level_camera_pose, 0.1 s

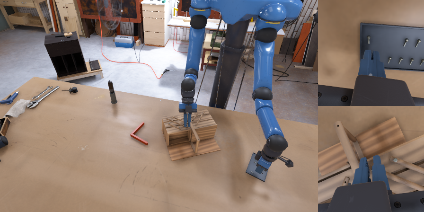R 150 794 733, -1 84 -54, -100 0 1, 10. L 504 903 513, -1 100 0, 66 0 76, 2. Base. Camera 948, -1 67 75, 100 1 0
R537699433499584446400500501010 L626726378499600500566500576002 B500500500

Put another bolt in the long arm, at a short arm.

R538694433499583444400497499021 L623725379496600500559502581000
